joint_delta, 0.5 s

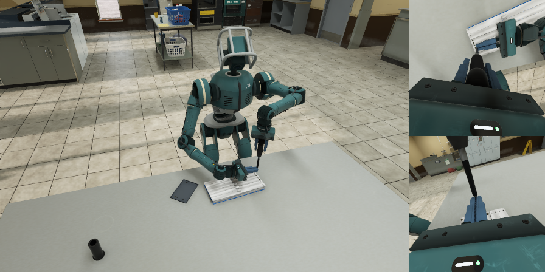R joints 35 26 -41 74 -58 65 -87, 500 -32 95, 0 99 -15, 100 0 0, 2. L joints 102 6 -93 71 -78 92 35, 499 -21 239, 0 0 -100, -50 -87 0, 35. Torso joints 355. Base. Camera 1366 -572 999, -79 23 -57, 28 96 0

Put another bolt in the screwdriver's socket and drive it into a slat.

R500500500501501500500498 L489503494511492488506465 B500500500
